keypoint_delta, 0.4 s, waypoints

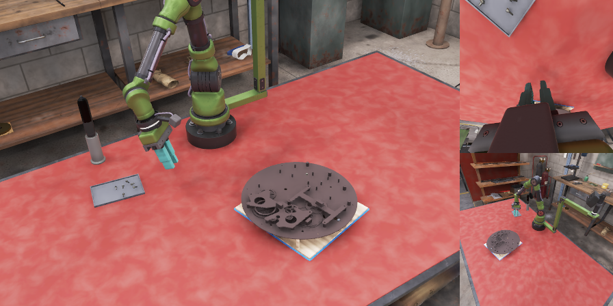R -218 820 1090, 30 95 -10, 26 2 97, 17. Camera 917, -4 59 81, 100 6 0

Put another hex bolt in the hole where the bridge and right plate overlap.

R422521536501460418539460392
